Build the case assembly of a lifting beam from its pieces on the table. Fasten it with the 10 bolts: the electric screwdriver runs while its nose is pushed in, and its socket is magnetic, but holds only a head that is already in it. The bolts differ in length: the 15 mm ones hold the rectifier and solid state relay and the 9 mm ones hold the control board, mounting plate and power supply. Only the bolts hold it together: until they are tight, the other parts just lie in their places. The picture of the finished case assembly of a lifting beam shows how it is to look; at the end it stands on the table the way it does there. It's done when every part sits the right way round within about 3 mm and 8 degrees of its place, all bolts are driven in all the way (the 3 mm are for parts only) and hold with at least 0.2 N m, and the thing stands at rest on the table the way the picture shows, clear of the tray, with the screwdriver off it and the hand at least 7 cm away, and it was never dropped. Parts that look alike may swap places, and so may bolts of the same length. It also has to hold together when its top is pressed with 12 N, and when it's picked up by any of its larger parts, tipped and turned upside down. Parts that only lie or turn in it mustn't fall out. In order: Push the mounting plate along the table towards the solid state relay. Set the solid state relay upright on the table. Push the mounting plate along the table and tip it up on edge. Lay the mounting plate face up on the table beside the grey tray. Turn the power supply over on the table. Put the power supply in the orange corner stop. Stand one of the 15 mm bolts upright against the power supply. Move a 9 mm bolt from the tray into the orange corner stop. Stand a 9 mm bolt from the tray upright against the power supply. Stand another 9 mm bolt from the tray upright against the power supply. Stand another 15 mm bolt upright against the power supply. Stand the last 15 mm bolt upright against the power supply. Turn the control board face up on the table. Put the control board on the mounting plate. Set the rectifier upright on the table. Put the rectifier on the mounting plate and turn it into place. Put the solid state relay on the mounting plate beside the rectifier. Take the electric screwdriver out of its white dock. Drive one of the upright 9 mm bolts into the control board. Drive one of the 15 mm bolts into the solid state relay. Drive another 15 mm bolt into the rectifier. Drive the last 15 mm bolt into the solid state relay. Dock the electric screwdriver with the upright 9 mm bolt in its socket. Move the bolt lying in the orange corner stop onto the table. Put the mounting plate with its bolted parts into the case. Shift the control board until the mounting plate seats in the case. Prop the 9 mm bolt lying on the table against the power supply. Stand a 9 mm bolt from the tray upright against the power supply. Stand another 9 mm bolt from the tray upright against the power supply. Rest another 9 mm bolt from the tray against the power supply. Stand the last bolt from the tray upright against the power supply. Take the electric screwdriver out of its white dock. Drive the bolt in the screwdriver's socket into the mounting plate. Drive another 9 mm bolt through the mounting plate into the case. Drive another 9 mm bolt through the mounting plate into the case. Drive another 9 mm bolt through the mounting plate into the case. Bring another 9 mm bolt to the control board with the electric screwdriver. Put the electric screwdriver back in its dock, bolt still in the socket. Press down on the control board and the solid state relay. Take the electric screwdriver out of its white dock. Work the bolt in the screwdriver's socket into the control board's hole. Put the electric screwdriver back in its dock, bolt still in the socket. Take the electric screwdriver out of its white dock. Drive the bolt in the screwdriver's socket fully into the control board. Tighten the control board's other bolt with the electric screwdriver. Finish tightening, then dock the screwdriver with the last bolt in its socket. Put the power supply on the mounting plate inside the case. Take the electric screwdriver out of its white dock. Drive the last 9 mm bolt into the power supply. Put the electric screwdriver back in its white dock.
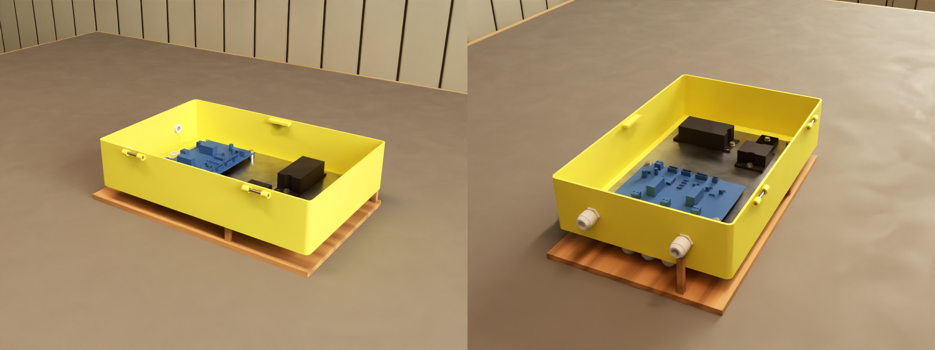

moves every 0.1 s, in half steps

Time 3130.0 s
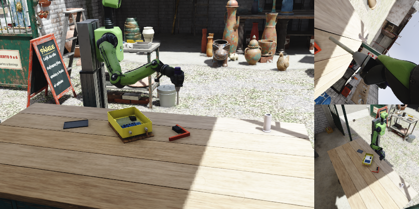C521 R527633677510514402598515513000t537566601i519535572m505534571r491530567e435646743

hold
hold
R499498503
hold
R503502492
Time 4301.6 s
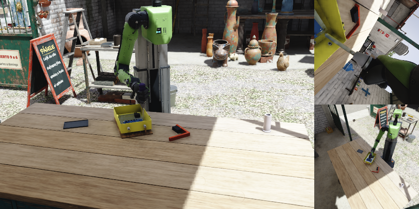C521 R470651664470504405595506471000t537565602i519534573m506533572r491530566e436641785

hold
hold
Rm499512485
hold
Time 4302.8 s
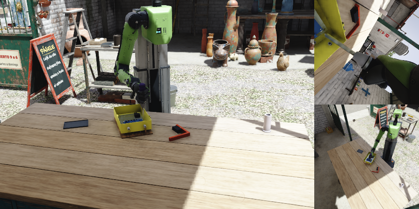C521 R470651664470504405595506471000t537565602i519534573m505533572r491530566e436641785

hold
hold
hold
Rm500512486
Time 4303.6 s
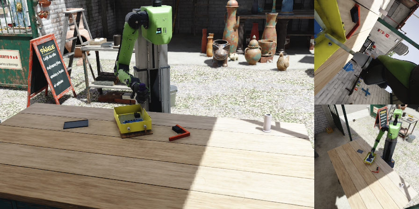C521 R470651664470505405595506471000t537565601i519534573m505533572r491530566e436641785

hold
Rm500512485
hold
hold
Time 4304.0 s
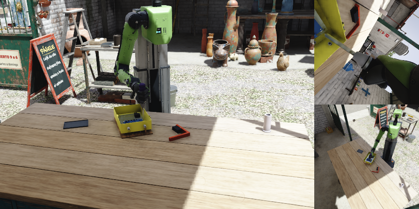C521 R470651664470504405595506471000t537565601i519534573m505533572r491530566e436641785

hold
hold
hold
hold
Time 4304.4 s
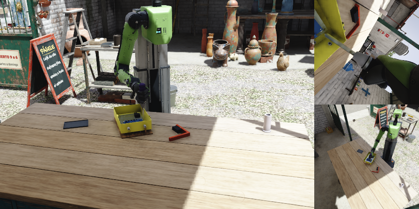C521 R470651664470505405595506471000t537565601i519534573m505533572r491530566e436641785

Ri503510481
hold
hold
hold
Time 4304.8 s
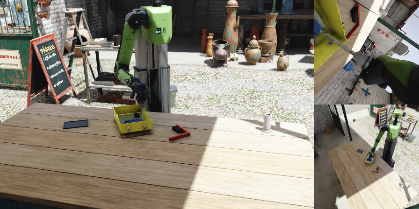C521 R470651664470504405595506471000t537565602i520534573m505533572r491530566e436641785

hold
hold
hold
Rt497506497
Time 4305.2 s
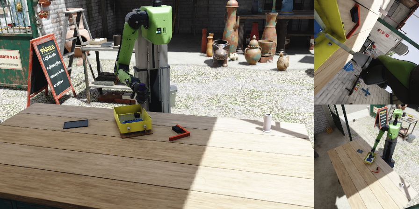C521 R470651664470505405595506471000t537565602i520534573m505533572r491530566e436641785

hold
hold
hold
hold
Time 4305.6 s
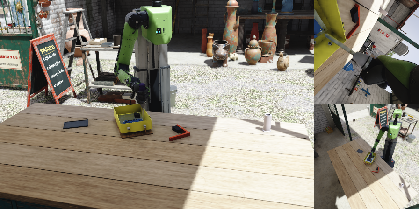C521 R470651664470505405595506471000t537565602i520534573m505533572r491530566e436641785

hold
Ri502510481
hold
hold
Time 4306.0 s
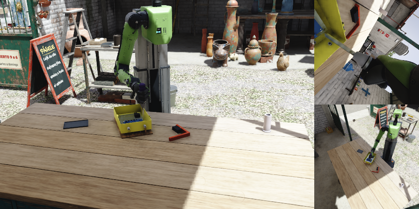C521 R470651664470505405595506471000t537565602i519534573m505533572r491530566e436641785

hold
hold
hold
Rm500512484
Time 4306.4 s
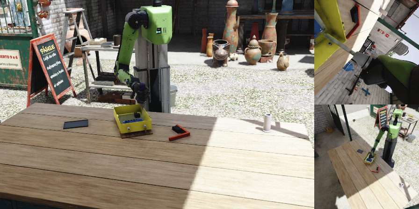C521 R470651664470505405595506471000t537565602i519534573m505533572r491530566e436641785

hold
hold
hold
hold
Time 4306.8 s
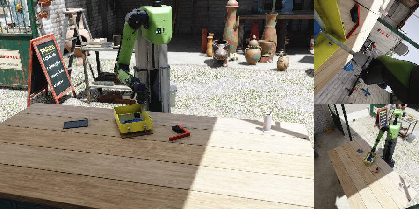C521 R470651664470504405595506471000t537565602i519534573m506533572r491530566e436641785

hold
hold
hold
hold
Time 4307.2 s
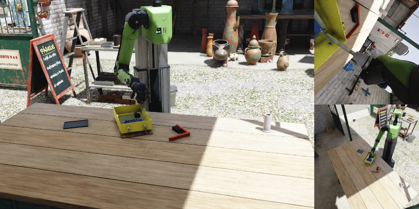C521 R470651664470505405595506471000t537565602i519534573m506533572r491530566e436641785

hold
hold
hold
hold
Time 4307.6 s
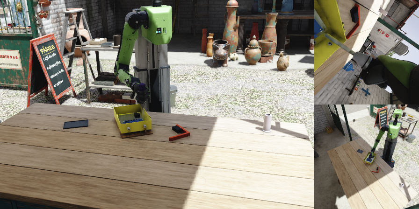C521 R470651664470505405595506471000t537565602i519534573m506533572r491530566e436641785

Ri503510481
R501494502
R501486502503500501500
R501474502m500512485
